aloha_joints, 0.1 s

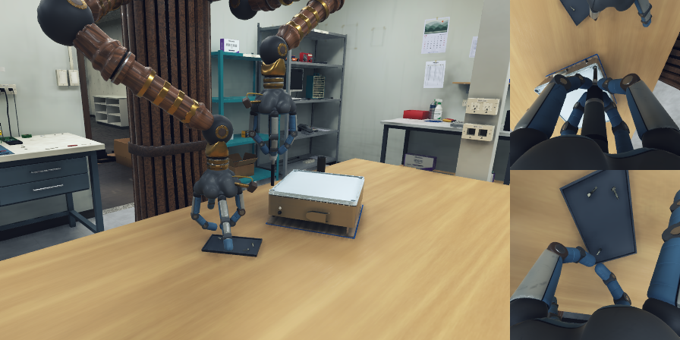R joints 54 69 -134 102 55 -56 -172, 506 -264 789, 0 0 -100, -51 -86 0, 6, tips 0 -12 163, 146 0 158, 0 13 163, -146 0 157. L joints 7 96 -127 105 -95 54 -36, 535 -71 1000, 2 1 -100, -71 -70 -2, 22, tips 0 20 178, 21 0 178, 0 -22 178, -21 0 178. Torso joints 532. Base. Camera 1210 -852 1198, -67 70 -25, 72 69 1
[0.115, 1.681, -2.210, 1.839, -1.662, 0.942, -0.636, 0.11, 0.000, 0.020, 0.178, 0.021, 0.000, 0.178, 0.000, -0.022, 0.178, -0.021, 0.000, 0.178, 0.941, 1.210, -2.331, 1.778, 0.954, -0.977, -3.002, 0.03, 0.000, -0.012, 0.163, 0.146, 0.000, 0.158, 0.000, 0.013, 0.163, -0.146, 0.000, 0.157, 0.532, 0.000, 0.000, 0.000]

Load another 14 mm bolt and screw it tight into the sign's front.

[0.115, 1.681, -2.209, 1.838, -1.662, 0.943, -0.637, 0.04, 0.000, -0.003, 0.163, -0.014, 0.001, 0.153, 0.001, 0.012, 0.154, 0.014, 0.000, 0.154, 0.918, 1.209, -2.346, 1.736, 0.969, -0.941, -3.003, 0.03, 0.000, -0.012, 0.163, 0.146, 0.000, 0.158, 0.000, 0.013, 0.163, -0.146, 0.000, 0.157, 0.533, 0.000, 0.000, 0.000]
